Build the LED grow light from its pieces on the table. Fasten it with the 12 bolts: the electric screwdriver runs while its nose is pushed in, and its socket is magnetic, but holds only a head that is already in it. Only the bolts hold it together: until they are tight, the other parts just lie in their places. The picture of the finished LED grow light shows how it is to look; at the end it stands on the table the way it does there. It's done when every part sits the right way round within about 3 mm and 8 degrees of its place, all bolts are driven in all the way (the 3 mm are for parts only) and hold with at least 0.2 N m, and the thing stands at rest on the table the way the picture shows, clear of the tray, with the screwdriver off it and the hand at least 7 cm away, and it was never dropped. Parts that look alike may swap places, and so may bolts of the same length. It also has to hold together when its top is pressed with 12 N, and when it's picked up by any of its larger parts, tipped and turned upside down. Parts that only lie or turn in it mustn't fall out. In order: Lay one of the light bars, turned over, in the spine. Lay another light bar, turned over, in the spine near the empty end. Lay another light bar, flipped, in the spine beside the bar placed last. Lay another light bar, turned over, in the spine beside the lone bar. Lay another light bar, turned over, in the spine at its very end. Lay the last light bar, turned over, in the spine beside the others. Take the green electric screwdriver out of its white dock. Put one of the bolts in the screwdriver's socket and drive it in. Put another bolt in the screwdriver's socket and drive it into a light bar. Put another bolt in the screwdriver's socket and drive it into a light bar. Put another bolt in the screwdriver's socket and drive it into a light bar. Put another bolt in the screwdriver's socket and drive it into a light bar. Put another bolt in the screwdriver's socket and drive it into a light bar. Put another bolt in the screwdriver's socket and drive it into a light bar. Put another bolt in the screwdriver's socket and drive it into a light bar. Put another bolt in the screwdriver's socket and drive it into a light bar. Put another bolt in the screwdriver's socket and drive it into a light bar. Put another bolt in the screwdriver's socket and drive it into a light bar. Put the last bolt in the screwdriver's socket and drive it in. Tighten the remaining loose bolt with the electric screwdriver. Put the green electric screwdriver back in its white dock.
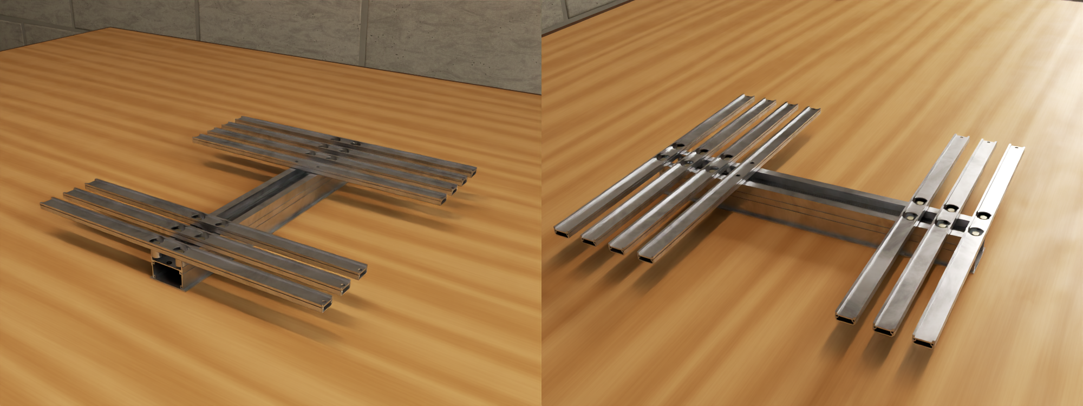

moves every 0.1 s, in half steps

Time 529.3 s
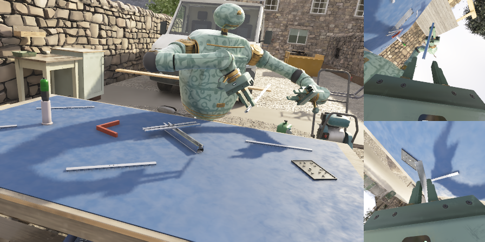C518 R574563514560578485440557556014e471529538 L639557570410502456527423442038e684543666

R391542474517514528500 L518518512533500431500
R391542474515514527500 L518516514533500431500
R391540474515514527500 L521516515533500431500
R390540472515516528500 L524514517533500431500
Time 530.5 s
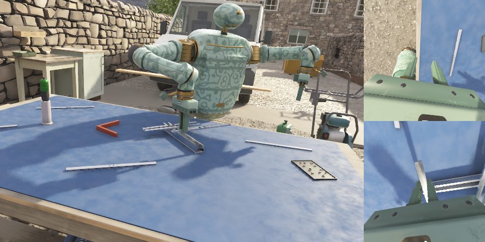C518 R508590498505600499446504584014e455525547 L652564579496600498459497409038e684508647

R474556495 L501500504504500494500
R491544499
R498528501
R500514500
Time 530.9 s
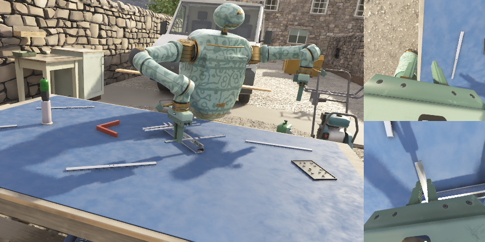C518 R505600497501600499448501585014e456528547 L653564579499600500459499409038e683507645

L498500501
hold
hold
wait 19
R501500502
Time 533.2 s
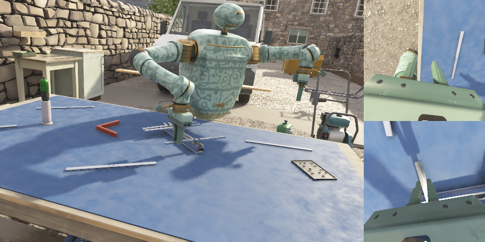C518 R505601497501600499448502585014e456528547 L653564579499600500459500409038e683507645

R501504502501500497500
R500506500502500495500
R500506500502500495500
R501506502503500497500
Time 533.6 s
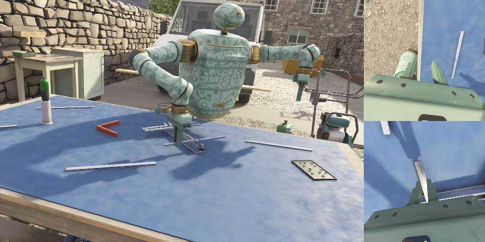C518 R505602497504600500448502585014e456529547 L653564579499600500459500409038e683507645

R500506500501500497500
R498508501
R499508503
R501506502
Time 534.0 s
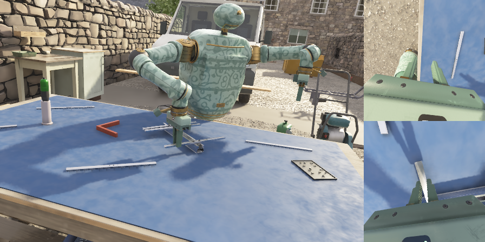C518 R505604497505600501448502585014e456529547 L653564579499600500459500409038e683507645

R500502500
hold
hold
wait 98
R500500500500500500514
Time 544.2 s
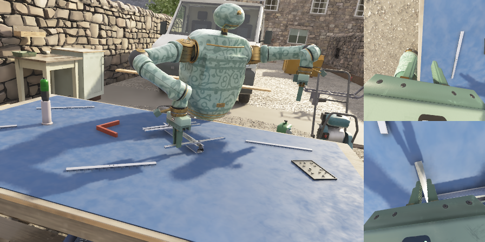C518 R505605497505600501448502585014e456530547 L653564579499600500459500409038e683507645

R500500500500500500508
hold
R501498502
hold
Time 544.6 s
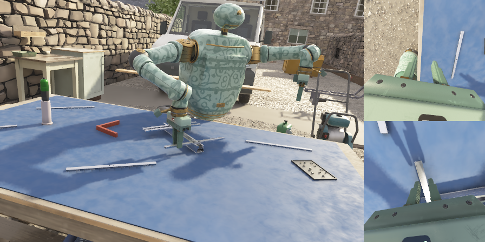C518 R505605497505600501448502585022e456530547 L653564579499600500459500409038e683507645

hold
L498500501
R498494501 L496504495
R500482500 L490510485500498500500
R503462501 L476524466500492500500
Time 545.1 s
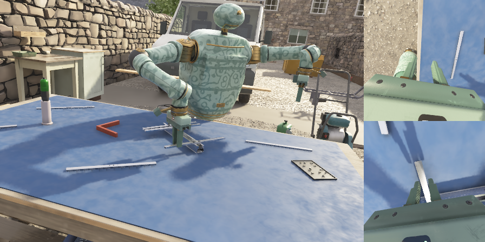C518 R505603497505600501448502585022e456529547 L652565577499600500460500408038e683508643

R506444504 L461540449500490500496
R516428513501500502500 L449554434500488500500
R533420524499500503500 L445558425500486500500
R553422537499500503500 L444558423500486500500
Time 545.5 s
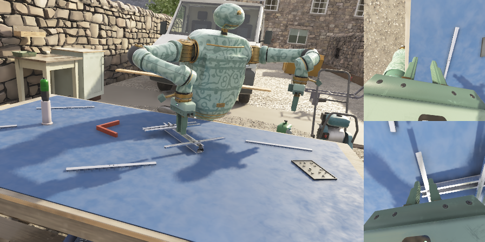C518 R508591498504600500448502585022e455525547 L643574566499600501467500406034e676514627

R565430546500500504500 L443558424497484499500
R562442545500500504500 L439560421497484499500
R550456536 L440560422497486499500
R534472526501500502500 L444566427497488499500
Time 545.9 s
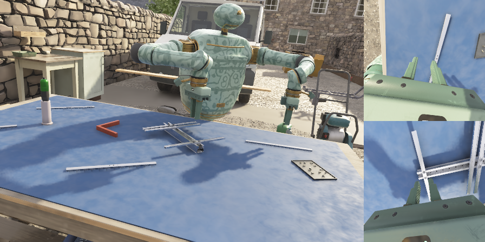C518 R521576508502600499448502585022e458522544 L630589547499600501479501402034e663522610

R518486512 L454568436497488499500
R507496506 L468562457498492501500
L482552477498496501500
L494536490
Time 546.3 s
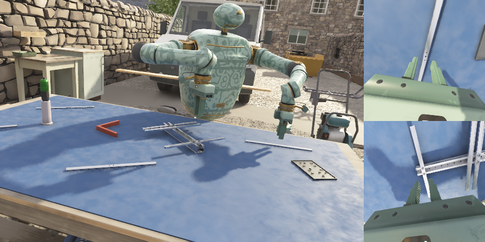C518 R524574509501600499448501585022e460521543 L622602537499600501485501401034e651532602

L499518498
L500506500
hold
hold
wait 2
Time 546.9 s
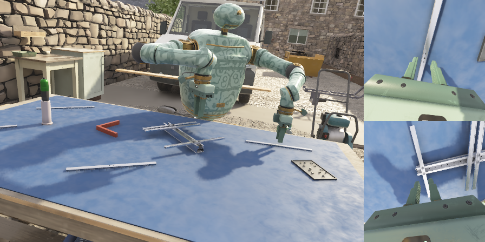C518 R524574509501600499448501585022e460521543 L622605537499600501485500401034e650533602

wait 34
L501502502
L500504500
L500508500
L501510502
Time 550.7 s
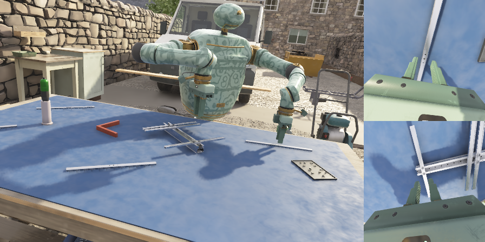C518 R524574510501600499448501585022e460521543 L622606537499600501485500401034e650534602

L501514502
L500516500
L500518500
L500516500
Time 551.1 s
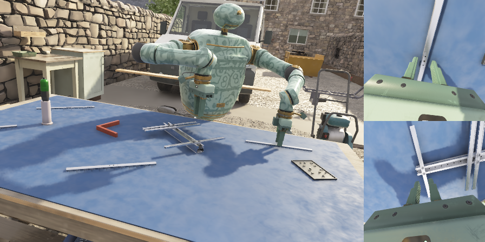C518 R524574510501600499448501585022e460521543 L622609537499600501485500401034e649536602

L500512500
L501506502
hold
L501500502497498499466
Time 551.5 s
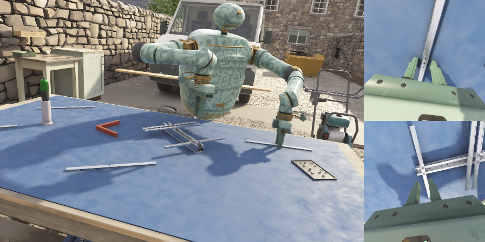C518 R524574509501600499448501585022e460521543 L622612537499600501485500401034e649537602

hold
L498498501500500500500
hold
hold
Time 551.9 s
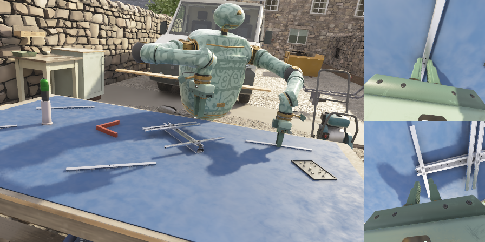C518 R524574509501600499448501585022e460521543 L622612537499600500486500401014e649537602

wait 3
R501498502
R503496503500498496500 L501492502
R509492507506492489500 L501482502
R520480518513484473500 L500462500
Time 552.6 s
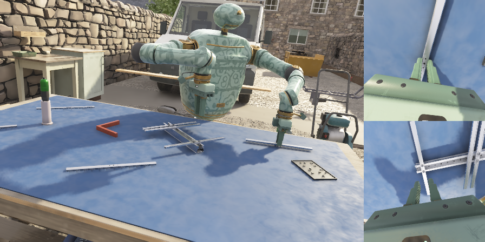C518 R525573511507600503444502583022e459521544 L622609537499600500485500401014e650536602

R531470529520478458512 L496444500499500503500
R540460536526472445500 L487428501494498507500
R543454539525470437500 L478422498486498514500
R544448541523470431500 L455426496475496529500
